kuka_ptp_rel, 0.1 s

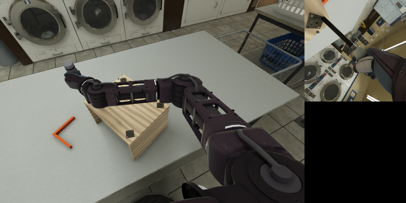R joints 66 23 -82 96 -12 -51 -10, 640 29 326, 96 -26 -8, 25 96 -12, 0, tips 30 53 86, 16 30 60, 5 29 60, -7 25 55, -18 24 55. Torso joints 742. Base. Head -26 51. Camera 118 -35 697, 56 -27 -78, -44 -90 0

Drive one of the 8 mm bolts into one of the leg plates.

; hold
